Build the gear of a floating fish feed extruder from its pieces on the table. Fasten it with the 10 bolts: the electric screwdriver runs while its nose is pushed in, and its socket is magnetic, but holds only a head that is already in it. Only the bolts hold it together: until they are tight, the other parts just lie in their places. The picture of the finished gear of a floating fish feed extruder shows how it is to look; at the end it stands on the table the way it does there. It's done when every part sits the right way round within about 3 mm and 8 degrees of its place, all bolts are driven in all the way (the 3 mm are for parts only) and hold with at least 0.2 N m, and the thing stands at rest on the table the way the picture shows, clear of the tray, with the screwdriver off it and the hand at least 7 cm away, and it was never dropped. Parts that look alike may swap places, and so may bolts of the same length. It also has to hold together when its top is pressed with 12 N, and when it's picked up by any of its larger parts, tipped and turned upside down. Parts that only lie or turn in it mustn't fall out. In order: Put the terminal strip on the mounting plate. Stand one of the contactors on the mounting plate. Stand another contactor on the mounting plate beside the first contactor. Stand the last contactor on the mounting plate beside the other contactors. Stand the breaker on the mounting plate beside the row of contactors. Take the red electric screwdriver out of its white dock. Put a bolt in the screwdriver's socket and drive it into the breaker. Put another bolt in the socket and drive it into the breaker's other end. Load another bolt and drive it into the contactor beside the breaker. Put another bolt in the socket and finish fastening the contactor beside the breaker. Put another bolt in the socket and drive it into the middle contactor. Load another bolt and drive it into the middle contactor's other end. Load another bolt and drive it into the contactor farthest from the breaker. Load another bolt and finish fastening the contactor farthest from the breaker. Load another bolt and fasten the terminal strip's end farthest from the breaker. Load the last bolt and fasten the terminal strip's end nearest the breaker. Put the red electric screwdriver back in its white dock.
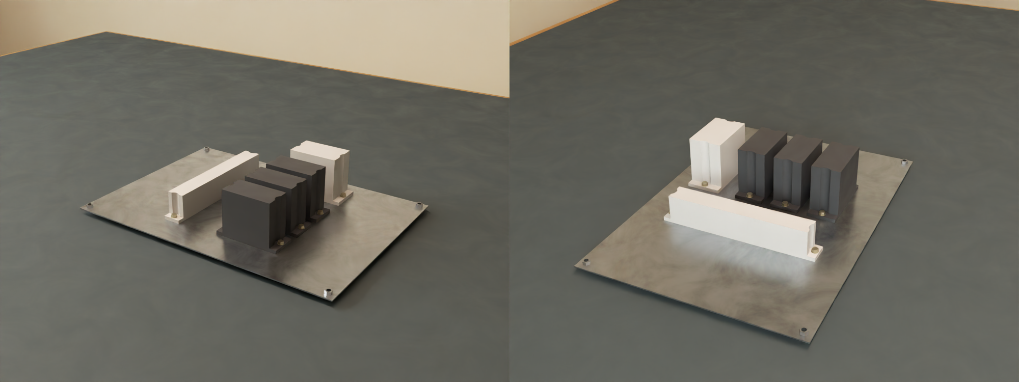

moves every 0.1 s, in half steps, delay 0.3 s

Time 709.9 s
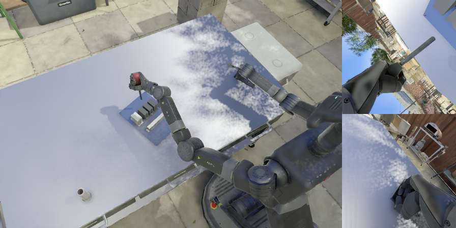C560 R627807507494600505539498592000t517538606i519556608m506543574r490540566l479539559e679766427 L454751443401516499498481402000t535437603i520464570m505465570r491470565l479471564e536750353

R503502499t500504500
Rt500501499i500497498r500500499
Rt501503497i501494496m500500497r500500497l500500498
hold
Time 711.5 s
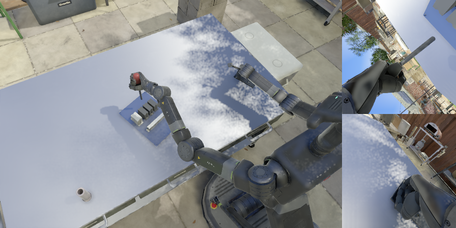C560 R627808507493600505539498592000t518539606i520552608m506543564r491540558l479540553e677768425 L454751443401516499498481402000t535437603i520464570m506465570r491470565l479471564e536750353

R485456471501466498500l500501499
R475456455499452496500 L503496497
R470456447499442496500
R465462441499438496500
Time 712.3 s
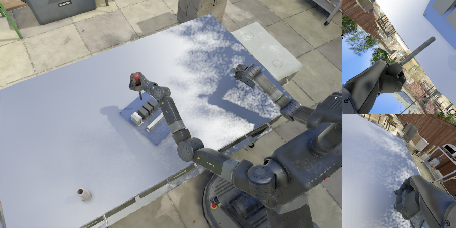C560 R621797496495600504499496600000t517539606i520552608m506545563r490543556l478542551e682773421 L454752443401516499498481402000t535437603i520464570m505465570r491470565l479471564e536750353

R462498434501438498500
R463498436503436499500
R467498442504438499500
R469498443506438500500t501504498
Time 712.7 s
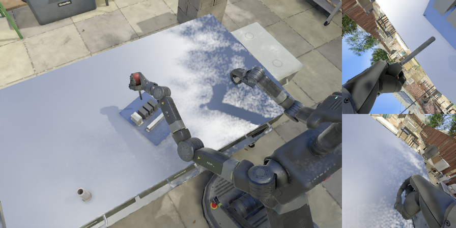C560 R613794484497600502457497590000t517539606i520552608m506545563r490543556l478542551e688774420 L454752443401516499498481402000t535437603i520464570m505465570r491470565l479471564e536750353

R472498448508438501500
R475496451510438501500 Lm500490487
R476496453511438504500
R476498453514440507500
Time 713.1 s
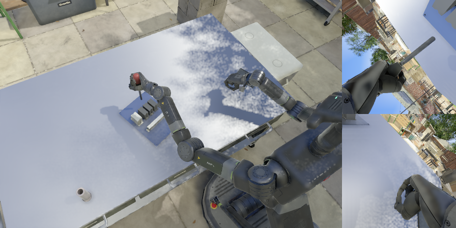C560 R606794472497600504423495564000t517539606i520552608m506545563r490543556l478542551e692774420 L454752443401516499498481402000t535437603i520464570m505465570r491470565l479471564e536750353

R478498454516442508500
R480498455519442511500
R480498455521442514500 Li500493485l500488484
R480500455522444516500 L507496498501502498500
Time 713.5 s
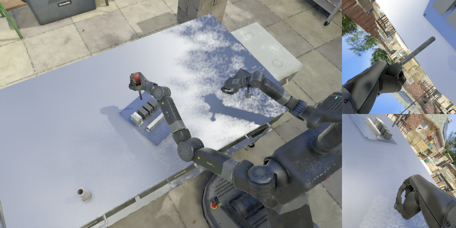C560 R600794463492599510404490526000t518539606i520551608m506545563r490543556l478542551e695772422 L454752443401516499498481402000t535437603i520464570m505465570r491470565l479471564e536750353

R480498455523444519500 L517496495501504498500
R480498455525446519500 L536500489504510495500i501493485
R480500455526446522500 L564504482507518492500
R479500452524446521500 L589508476510524491500
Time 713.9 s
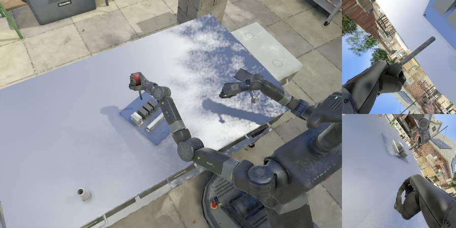C560 R595794455479596519403481485000t518539606i520551608m506545563r490543556l478542551e697772422 L454752443401516499497481402000t535437603i519464570m505465570r491469565l479471564e536750353

R475502449524446521500 L605508473510528489500l499489483
R473502444527446520500 L612510471511532487500
R469500443527446520500 L613510467511532487500
R467500442527446520500 L616512466513532488500
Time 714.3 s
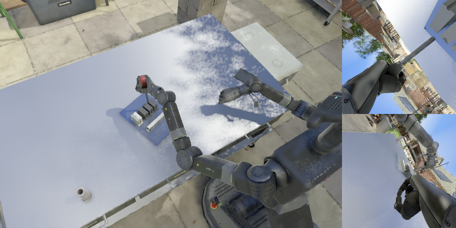C560 R589794446458588523419475448000t518539606i520551608m506545563r490543556l478542551e698773421 L465753440403520511486485402000t535437603i520464570m505465570r491469565l479470564e535759343

R467502442524446521500 L615512468513532486500e509534427
R469506443524448521500 L612512471512534485500
R468508440524446521500 L616512473511534487500
R467514442527446520500 L616514473511534487500
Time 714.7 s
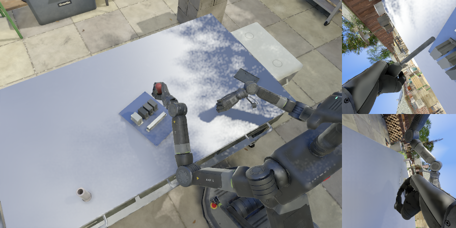C560 R582794435439577519447478418000t518539606i520551608m506545563r490543556l478542551e693774420 L487756435409525533464494407000t535437603i520464570m505465570r491469565l479471564e535768327

R467518444527446520500 L616514473513534488500r498489491
R472528452523452519500 L614512472513534488500
R479534463516464514500 L614514472511532487500
R489538477512478508500 L609516474511530487500
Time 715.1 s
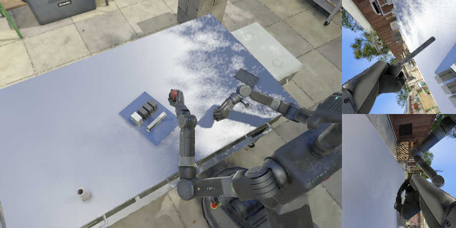C560 R575796423424565506483488402000t518539606i520551608m506545563r490543556l478542551e684775419 L509760431421529555444505417000t535437603i520464570m505465570r491469565l479471564e537772313

R497532490505490504500 L598522479508528488500r499489491
R503524499502496501500 L579532485507520492500m501490487
R504516501 L553542493504512495500
R502508501 L532540499
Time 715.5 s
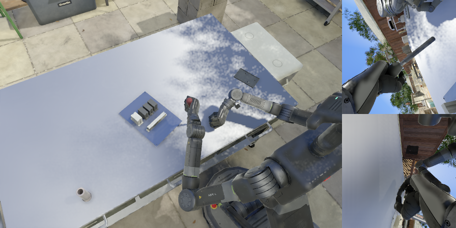C560 R569802415418557493509501400000t518539606i520551608m506545563r490543556l478542551e675775417 L532763426438529573429517432000t535437603i520464570m505465570r491470565l479471564e538774302

R502504501 L519528500
L513516500498500499500i502493485m500490487
hold
hold
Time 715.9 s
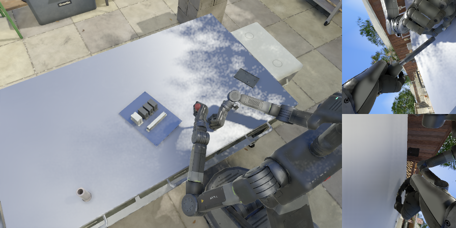C560 R569806414418557492511501401000t518539606i520551608m506545563r490543556l478542551e674776416 L543771424446529579423522440000t535437603i520464570m506465570r491470565l479471564e542777297

Li501493485
hold
hold
Lm499490487
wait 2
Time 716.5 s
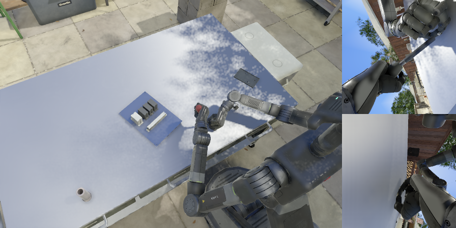C560 R569806414418557492511501401000t518539606i520551608m506545563r490543556l478542551e674776416 L544773424446529579423522440000t535437603i520464570m505465570r491470565l479471564e543778297

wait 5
Ri501496498
Lm500490487
Ri500496498
Lr499488491
Rt501505497
hold
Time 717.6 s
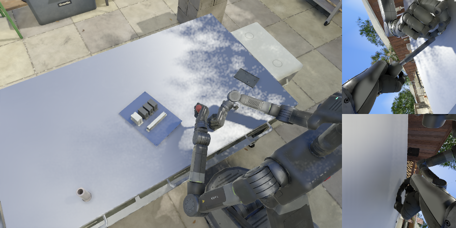C560 R569806414418557492511501401000t518539606i520551608m506545563r490543556l478542551e674776416 L544773424446529579423522440000t535437603i520464570m505465570r491470565l479471564e543778297

hold
hold
hold
hold
hold
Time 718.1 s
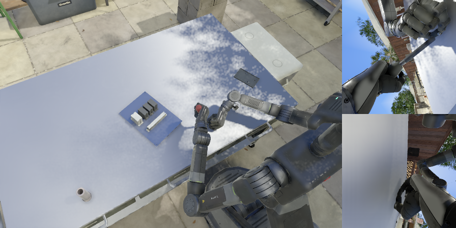C560 R569806414418557492511501401000t518539606i519551608m507545563r490543556l478542551e674776416 L544773425446529579423522440000t535437603i520464570m505465570r491470565l479471564e543778297

hold
hold
hold
hold
Rt500505497
Li500493485
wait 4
Li501493485
hold
hold
L504500499
L506508500
L508514501
L508512501r498488492
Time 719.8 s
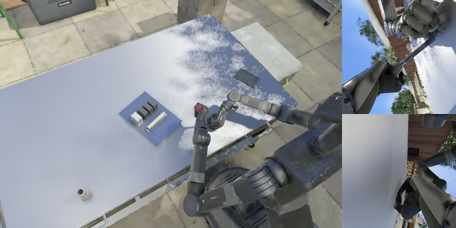C560 R569806415418557492511501401000t518539606i519551608m507545563r490543556l478542551e674776416 L544773425446529579423522440000t535437603i520464570m505465570r491469565l479471564e543778297

L507508498m501490487
L506504500
L504502499
L504502501
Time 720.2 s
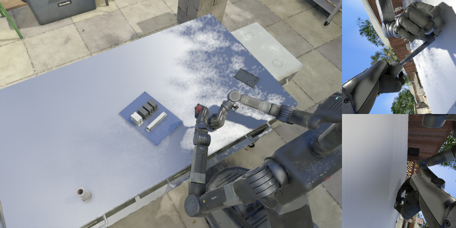C560 R569806415418557492511501401000t518539606i519551608m507545563r490543556l478542551e674776416 L545776425446529579423522440000t535437603i520464570m505465570r491469565l479471564e545779297

L504504501m500490487
L506508502i502493485r499489491
L506512500
hold
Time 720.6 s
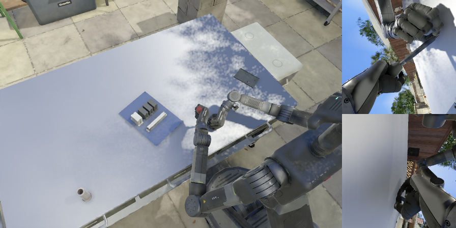C560 R569806414418557492511501401000t518539606i519551608m507545563r490543556l478542551e674776416 L546777425446529579423522440000t535437603i520464570m506465570r491469565l479471564e545779297

L504508499
L504508501
hold
L504504499m499490487
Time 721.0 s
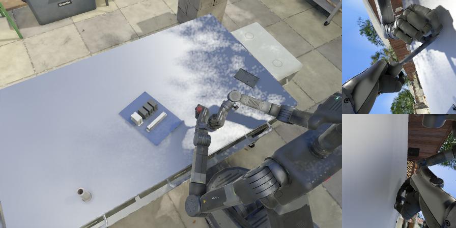C560 R570806414418557492511501401000t518539606i519551608m507545563r490543556l478542551e675776416 L546778425447530579423522440000t535437603i520464570m506465570r491470565l479471563e545779297

L505504498i501493485
L504504501
hold
L504504499
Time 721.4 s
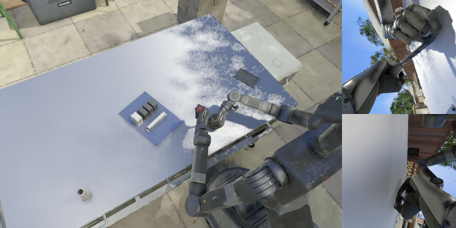C560 R570806414418557492511501401000t518539606i519551608m507545563r490543556l478542551e675776416 L546778425447530579423522440000t535437603i520464570m505465570r491470565l479471563e546779297

hold
L504504501
L503502503m500490487
L502500501
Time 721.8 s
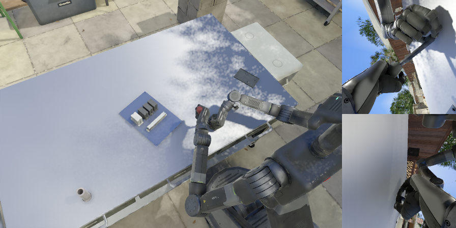C560 R570806414418557492511501401000t518539606i519552608m507545563r490543556l478542551e675776416 L546778425447530579423522440000t535437603i520464570m505465570r491470565l479471563e545779297

L503498499
L501496496
L501494496
L499492497e507506498
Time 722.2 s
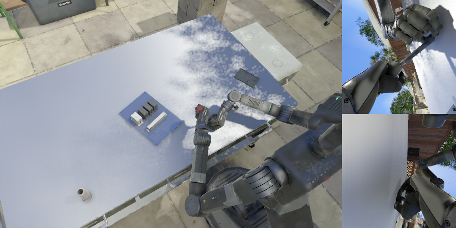C560 R570806414418557492511501401000t518539606i519552608m507545563r490543556l478542551e675776416 L546778425447530579423522440000t535437603i520464570m505465570r491470565l479471564e545779297

L499488497
L496484499
L496480499
L496478499
